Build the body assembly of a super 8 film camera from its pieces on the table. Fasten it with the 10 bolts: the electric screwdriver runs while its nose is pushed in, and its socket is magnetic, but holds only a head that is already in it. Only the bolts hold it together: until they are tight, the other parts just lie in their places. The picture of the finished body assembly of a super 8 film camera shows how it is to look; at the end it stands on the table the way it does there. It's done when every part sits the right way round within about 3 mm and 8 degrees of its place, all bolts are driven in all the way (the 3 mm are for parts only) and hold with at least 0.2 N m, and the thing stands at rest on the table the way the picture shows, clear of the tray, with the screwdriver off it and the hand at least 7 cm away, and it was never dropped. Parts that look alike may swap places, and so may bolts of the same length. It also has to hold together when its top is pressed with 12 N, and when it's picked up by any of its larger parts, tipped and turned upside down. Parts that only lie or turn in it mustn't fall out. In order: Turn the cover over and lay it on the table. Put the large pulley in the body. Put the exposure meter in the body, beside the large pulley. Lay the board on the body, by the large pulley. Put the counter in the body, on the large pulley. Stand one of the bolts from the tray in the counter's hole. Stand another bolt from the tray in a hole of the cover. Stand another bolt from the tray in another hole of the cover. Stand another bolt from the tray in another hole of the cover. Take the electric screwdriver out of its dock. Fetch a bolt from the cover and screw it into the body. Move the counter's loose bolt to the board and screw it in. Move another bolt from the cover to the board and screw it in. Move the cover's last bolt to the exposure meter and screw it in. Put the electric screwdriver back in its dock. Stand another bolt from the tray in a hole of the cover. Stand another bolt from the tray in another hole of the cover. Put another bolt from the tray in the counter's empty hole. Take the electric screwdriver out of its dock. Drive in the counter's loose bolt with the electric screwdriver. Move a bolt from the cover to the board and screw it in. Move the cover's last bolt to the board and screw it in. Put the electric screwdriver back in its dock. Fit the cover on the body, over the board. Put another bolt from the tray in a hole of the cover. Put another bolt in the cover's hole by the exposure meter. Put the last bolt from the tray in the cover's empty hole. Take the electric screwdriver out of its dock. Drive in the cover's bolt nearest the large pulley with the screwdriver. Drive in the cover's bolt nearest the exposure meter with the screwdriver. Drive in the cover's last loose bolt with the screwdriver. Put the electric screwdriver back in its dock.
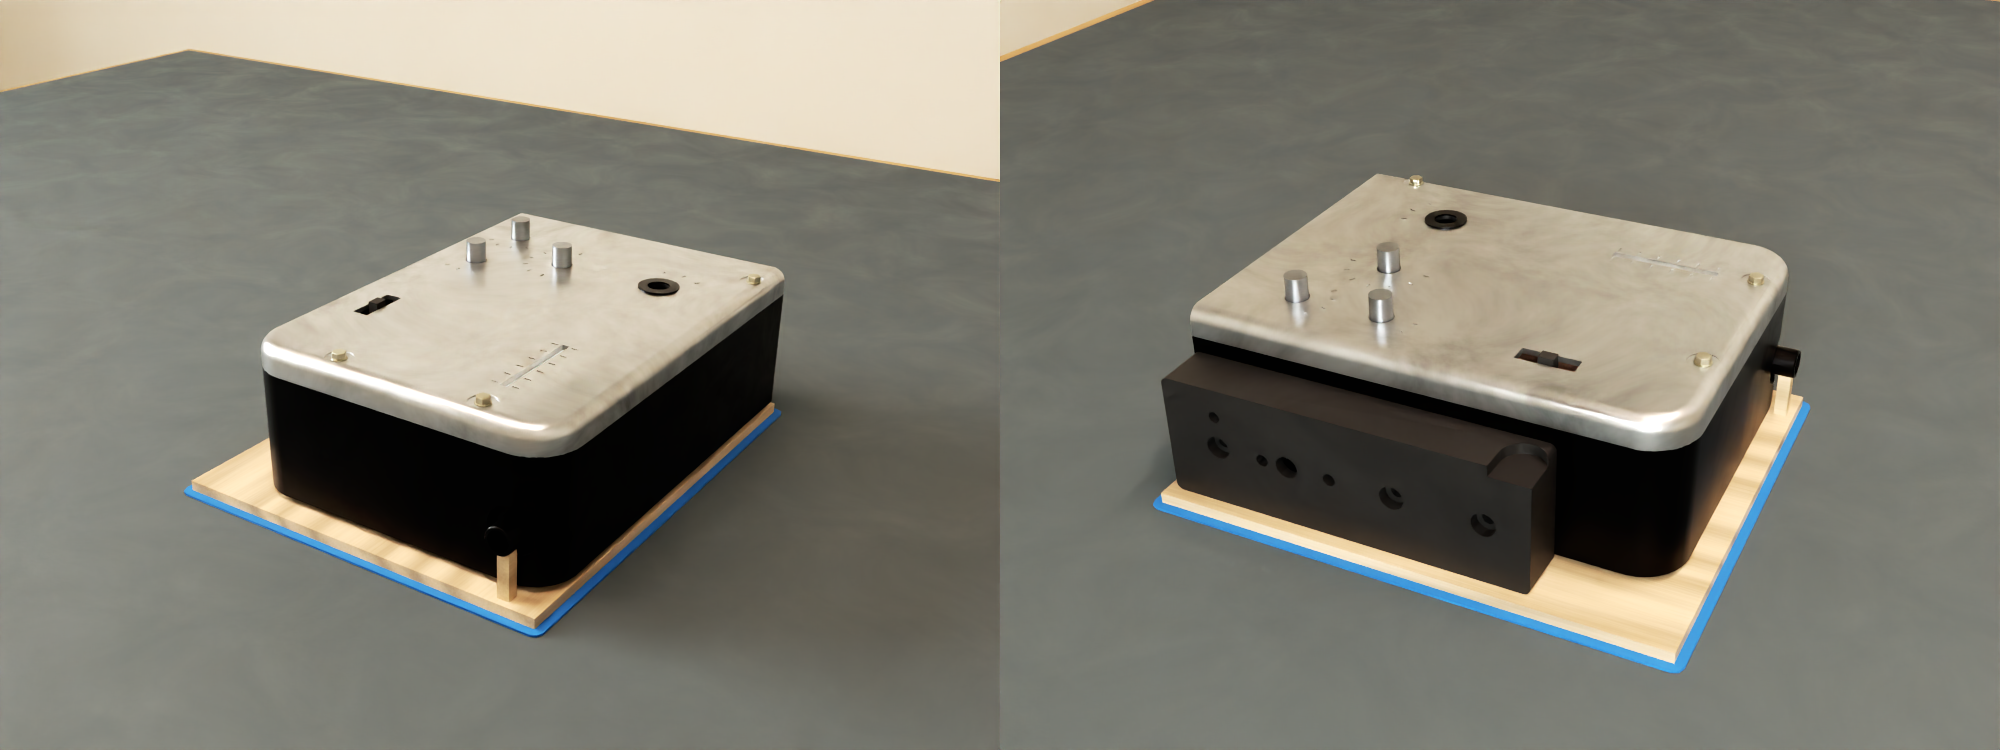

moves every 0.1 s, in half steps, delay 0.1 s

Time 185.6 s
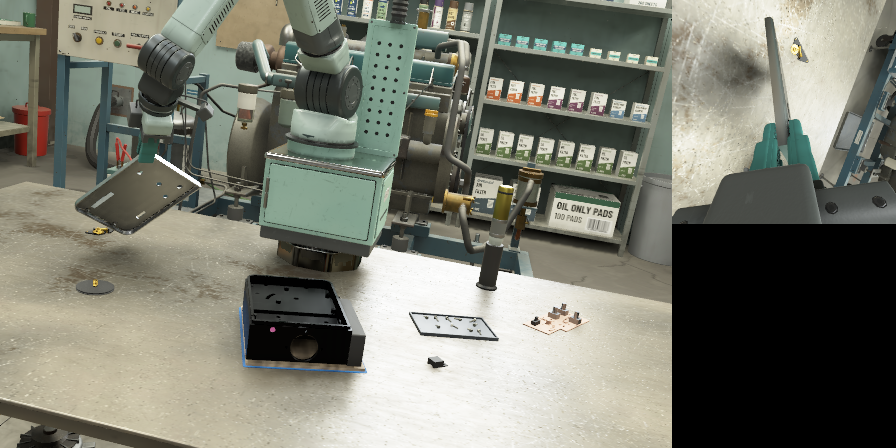C515 R420575589477581553466442574012e475462588

R507532483514500504500
R510534476517500507500
R513530473520500510500
R514530471520500510500
